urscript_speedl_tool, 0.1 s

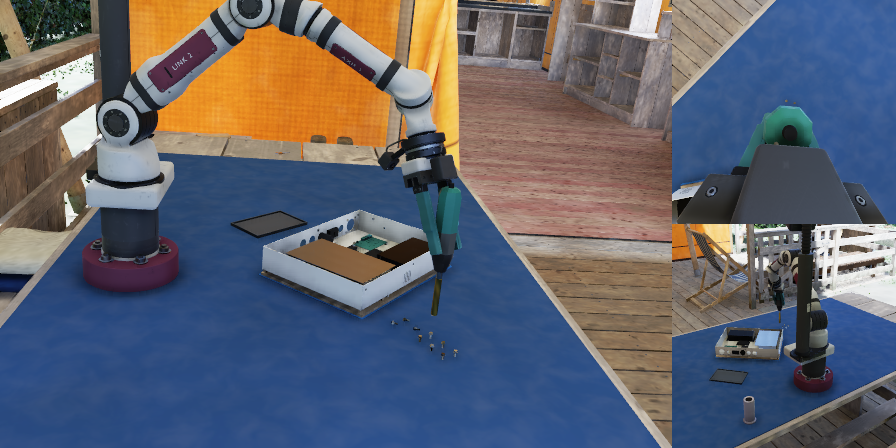R 200 390 981, 27 89 -36, -79 -1 -62, 34. Camera 557, 3 35 94, 100 -8 0

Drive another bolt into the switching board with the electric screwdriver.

speedl(in_tool([-0.015, 0.002, 0.025, 0.00, 0.00, 0.00]), a=5)
rq_move(254)
